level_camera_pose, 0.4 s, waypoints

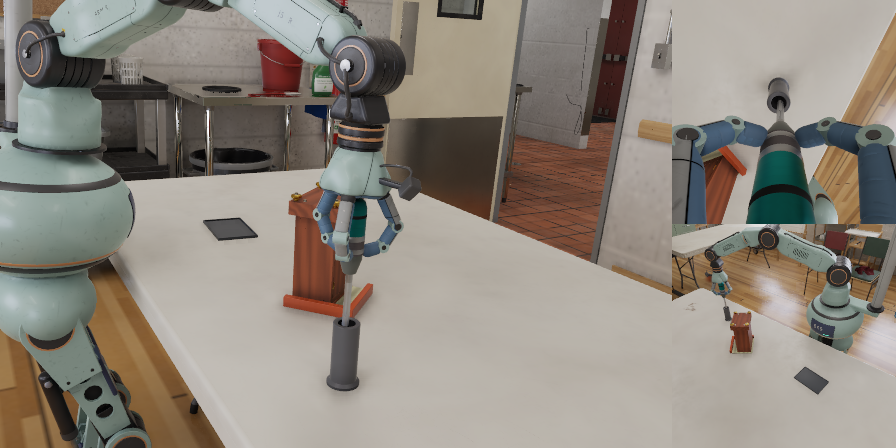R 34 298 822, -3 100 -2, -97 -3 -25, 28, tips 0 -25 132, 18 9 131, -20 8 131. Base. Camera 494, 2 29 96, 100 -6 0
R509575456497600498403497475028t500500500i500500500m500500500 B500500500

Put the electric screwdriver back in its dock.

R509588456497600498403497474013t500511494i492496496m515489489
